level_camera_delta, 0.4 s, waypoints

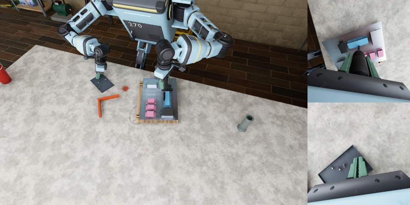R -406 839 841, -38 92 -10, -25 0 97, 3. L 33 677 616, 1 100 -1, -54 0 -84, 37. Base. Camera 857, -3 81 59, 100 3 0

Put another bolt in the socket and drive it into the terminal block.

R501500501502500494504 L500505500500500500490 B500500500
